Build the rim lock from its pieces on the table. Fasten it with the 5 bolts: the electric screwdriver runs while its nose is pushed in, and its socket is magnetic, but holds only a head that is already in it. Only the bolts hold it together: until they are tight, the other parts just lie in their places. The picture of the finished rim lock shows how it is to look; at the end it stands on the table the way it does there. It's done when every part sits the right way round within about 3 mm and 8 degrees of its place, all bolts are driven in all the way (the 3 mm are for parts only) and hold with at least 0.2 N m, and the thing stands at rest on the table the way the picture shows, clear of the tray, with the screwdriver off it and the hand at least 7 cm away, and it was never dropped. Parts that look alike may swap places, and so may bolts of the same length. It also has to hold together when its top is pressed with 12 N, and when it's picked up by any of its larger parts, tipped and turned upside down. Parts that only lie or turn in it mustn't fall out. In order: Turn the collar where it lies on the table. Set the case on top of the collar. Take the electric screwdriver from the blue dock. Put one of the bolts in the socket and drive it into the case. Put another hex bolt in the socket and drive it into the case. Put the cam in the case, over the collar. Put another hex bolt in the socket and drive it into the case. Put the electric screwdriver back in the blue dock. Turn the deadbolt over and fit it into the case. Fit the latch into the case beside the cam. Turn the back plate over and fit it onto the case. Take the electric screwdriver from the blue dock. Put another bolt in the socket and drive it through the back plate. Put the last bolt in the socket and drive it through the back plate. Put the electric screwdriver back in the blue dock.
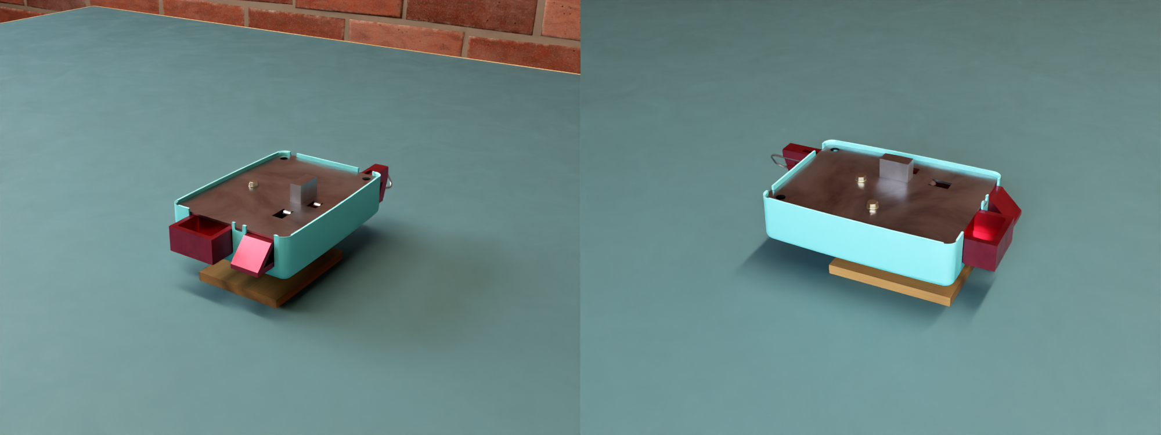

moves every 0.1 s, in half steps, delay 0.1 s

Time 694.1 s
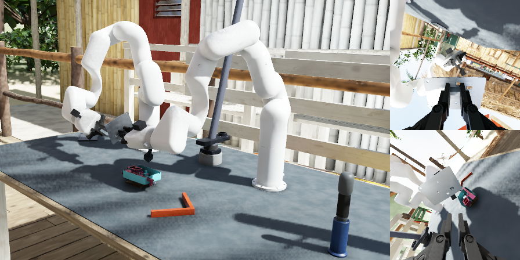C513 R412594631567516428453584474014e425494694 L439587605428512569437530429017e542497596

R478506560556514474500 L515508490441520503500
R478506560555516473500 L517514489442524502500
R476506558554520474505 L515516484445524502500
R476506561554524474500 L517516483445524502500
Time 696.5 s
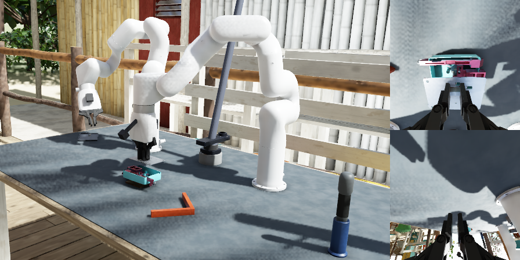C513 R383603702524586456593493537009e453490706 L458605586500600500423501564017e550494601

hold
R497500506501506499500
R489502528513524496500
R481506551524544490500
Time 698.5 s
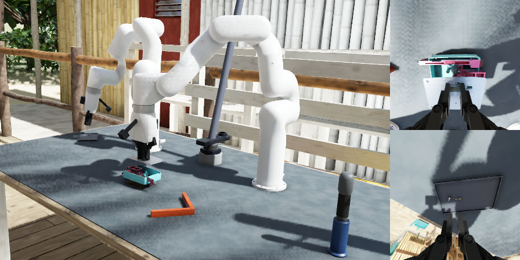C513 R363614754481598499504500400009e443490708 L458605586500600500423500563017e550494601

R493536516503538508500
R496522510503524506500
R497510503503510503500
hold
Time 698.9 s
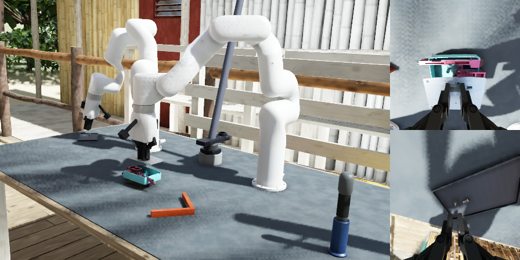C513 R362621758476597506479501402009e435492710 L458605586500600500423500563017e550494601

hold
hold
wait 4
Re494500492
hold
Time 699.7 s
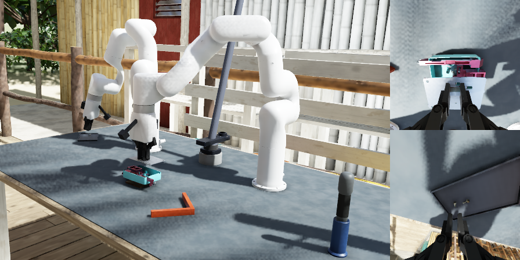C513 R362621757476597506479501402009e434492710 L458605586500600500423500563017e550494601

R500500500e490502487
hold
R499500499500500500500e486502480
R501502501e480504472
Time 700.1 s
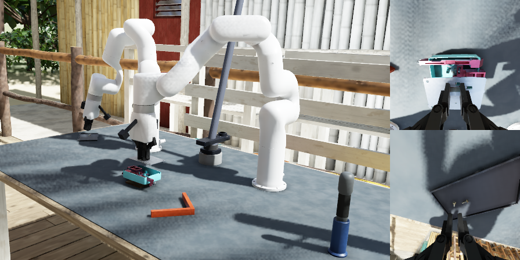C513 R362621758476597506478501402009e432492706 L458605586500600500423500563017e550494601

Re479504468
Re473508459
Re466512447
Re460520432
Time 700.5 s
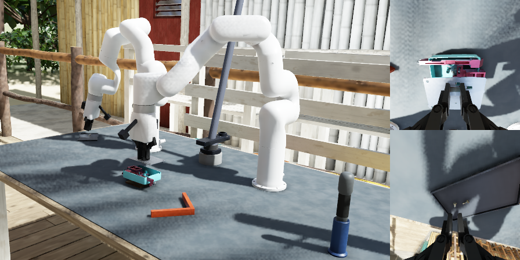C513 R362621758476597506479501402009e428493701 L458605586500600500423500563017e550494601

Re454528421
Re451540413
Re464534434
hold
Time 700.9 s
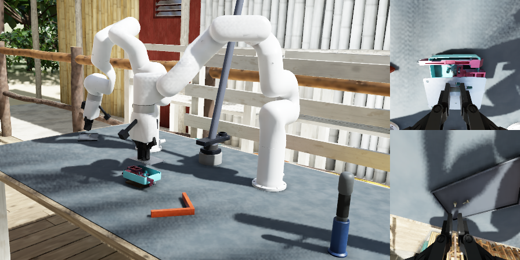C513 R362621757476597506479501402009e419499684 L458605586500600500423500563017e550494601

hold
hold
R500500500
hold
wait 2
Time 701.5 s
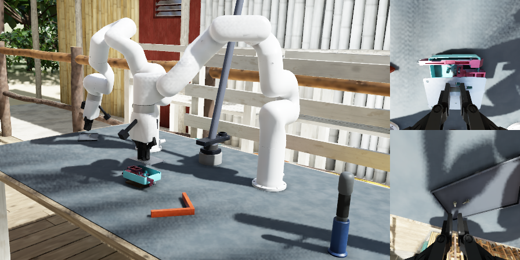C513 R362621758476597506479501402009e417501681 L458605586500600500423500563017e550494601

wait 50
L496504496
L490510487
L484520479
L480528475
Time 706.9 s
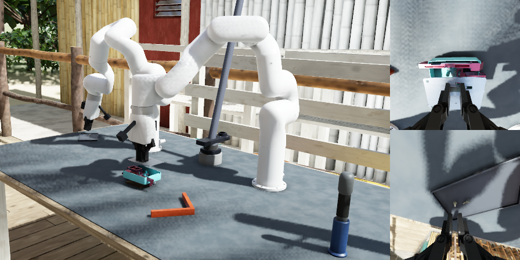C513 R362621757476597506479501402009e417501681 L457607584500600500423500563017e548495602

L484530482
L493526490
L500516497e490506510
L501506499
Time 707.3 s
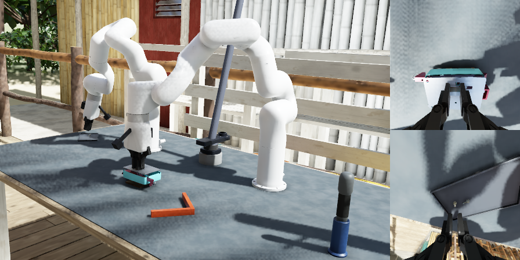C513 R362621757476597506479501402009e417501681 L454613581501600500423501563017e542498605

hold
hold
hold
hold
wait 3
